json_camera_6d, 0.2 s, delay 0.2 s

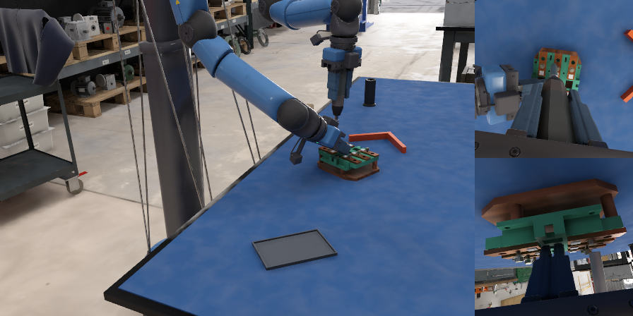R 285 -25 1286, 69 35 64, -57 -29 77, 4. L 268 -170 1274, 0 92 40, 86 -20 48, 31. Base. Camera 559, -6 -92 -39
{"right": {"position": [0.285, -0.025, 1.286], "rotation": [-0.450, 0.893, -0.002, -0.570, -0.285, 0.771], "gripper": 0.004}, "left": {"position": [0.268, -0.170, 1.274], "rotation": [-0.517, -0.343, 0.784, 0.856, -0.202, 0.476], "gripper": 0.031}, "base": [0.000, 0.000, 0.000]}

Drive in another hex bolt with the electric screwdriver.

{"right": {"position": [0.284, -0.020, 1.289], "rotation": [-0.459, 0.888, -0.009, -0.572, -0.288, 0.768], "gripper": 0.007}, "left": {"position": [0.269, -0.176, 1.271], "rotation": [-0.517, -0.331, 0.789, 0.856, -0.222, 0.467], "gripper": 0.000}, "base": [0.000, 0.000, 0.000]}
